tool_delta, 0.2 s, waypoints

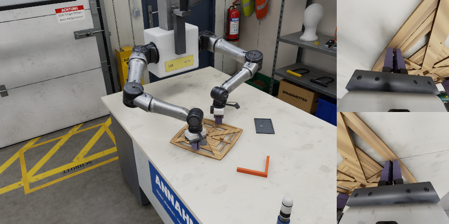R 83 870 1120, 0 100 0, -88 0 -47, 6. L 234 868 1343, 0 100 1, -19 1 -98, 6. Base. Camera 896, -3 51 86, 100 6 0

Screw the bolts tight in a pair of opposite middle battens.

R500500501501500557497 L500500501500500556499 B500500500
